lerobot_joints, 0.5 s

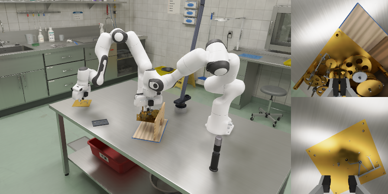R joints -42 28 4 131 -31 15 64, 505 -669 48, 4 -16 -99, -95 -31 1, 31. L joints -28 39 75 134 -56 48 -206, 392 -15 144, 3 -1 -100, -92 39 -3, 2. Camera 1508 967 858, -68 -62 -39, -68 73 3
{"right_j1.pos": -41.5, "right_j2.pos": 28.1, "right_j3.pos": 4.4, "right_j4.pos": 130.8, "right_j5.pos": -31.4, "right_j6.pos": 15.3, "right_j7.pos": 64.1, "right_grip.pos": 38, "left_j1.pos": -27.6, "left_j2.pos": 38.6, "left_j3.pos": 74.7, "left_j4.pos": 134.2, "left_j5.pos": -55.9, "left_j6.pos": 47.8, "left_j7.pos": -206.4, "left_grip.pos": 3}

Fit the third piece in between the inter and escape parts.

{"right_j1.pos": -41.5, "right_j2.pos": 28.1, "right_j3.pos": 4.5, "right_j4.pos": 130.8, "right_j5.pos": -31.4, "right_j6.pos": 15.3, "right_j7.pos": 64.1, "right_grip.pos": 38, "left_j1.pos": -26.4, "left_j2.pos": 34.3, "left_j3.pos": 73.2, "left_j4.pos": 135.1, "left_j5.pos": -52.5, "left_j6.pos": 44.2, "left_j7.pos": -186.3, "left_grip.pos": 0}
